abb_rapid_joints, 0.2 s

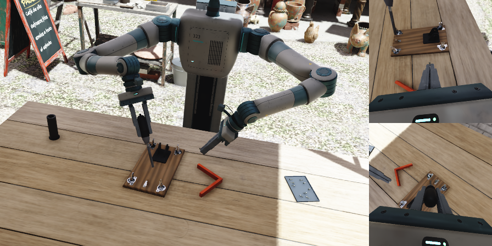R joints 73 41 -63 104 -104 80 29, 687 -153 206, 33 36 -87, 52 -84 -15, 33. L joints 90 42 -105 104 107 -45 142, 595 79 101, 0 -57 -82, -100 0 -1, 2. Torso joints 660. Base. Camera 1759 149 982, -83 -12 -54, -19 98 8
T_ROB_R: MoveAbsJ [73.5,41.5,-62.6,104.3,-104.4,79.7,28.6], vmax, fine, tool0;
T_ROB_R: g_MoveTo 32.8;
T_ROB_L: MoveAbsJ [89.7,41.5,-105.1,103.7,107.2,-45.4,141.7], vmax, fine, tool0;
T_ROB_L: g_MoveTo 1.6;
Set_torso [659.9];
Set_base [0.0,0.0,0.0];

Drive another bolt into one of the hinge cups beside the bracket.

T_ROB_R: MoveAbsJ [71.0,42.8,-58.4,105.1,-93.9,77.0,24.5], vmax, fine, tool0;
T_ROB_R: g_MoveTo 22.7;
T_ROB_L: MoveAbsJ [89.8,41.5,-105.1,103.7,107.1,-45.4,141.8], vmax, fine, tool0;
T_ROB_L: g_MoveTo 0.0;
Set_base [0.2,-0.1,0.0];
